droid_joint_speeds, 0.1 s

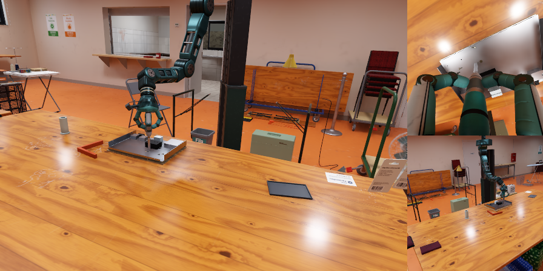R joints -48 18 74 32 -66 127, 336 372 121, -2 1 -100, 10 -100 -1, 24, tips 0 -21 135, 18 11 134, -17 10 134. Torso joints 815. Base. Camera 231 1474 494, -12 -93 -34, -99 11 5

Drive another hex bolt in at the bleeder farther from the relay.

[0.00, 0.00, 0.00, 0.00, 0.00, 0.00, 0.94, 0.000, 0.000, 0.000, 0.000, 0.000, 0.000, 0.000, 0.000, 0.000, 0.000, 0.000, 0.000, 0.00]
